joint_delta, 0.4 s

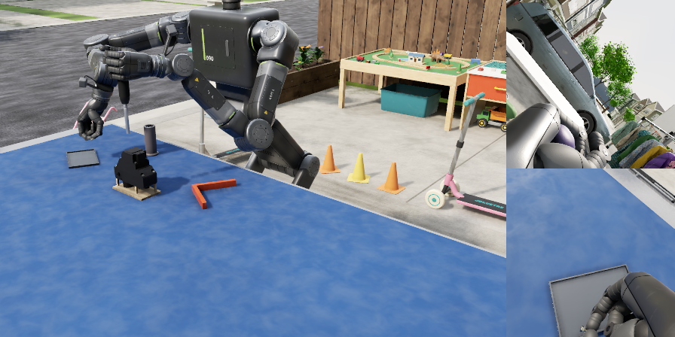R joints 75 45 -86 109 54 -88 141, 486 -183 836, 13 42 -90, 34 -87 -36, 0, tips 18 40 106, 19 53 108, 7 43 69, -10 41 62, -21 40 55. L joints 37 12 -24 116 2 -43 109, 576 42 1155, 54 -84 10, -83 -55 -13, 0, tips 35 -63 103, 20 -36 69, 5 -35 69, -9 -31 64, -22 -33 58. Torso joints 272. Base. Camera 1397 1328 1423, -69 -62 -38, -66 75 0

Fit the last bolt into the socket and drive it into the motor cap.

R475568524538498631437500t500501500i501498499m500500500r500500500l500500499 L528502453503487480540500t499498499i502490487m500490491r499490490l499491490 B500500500
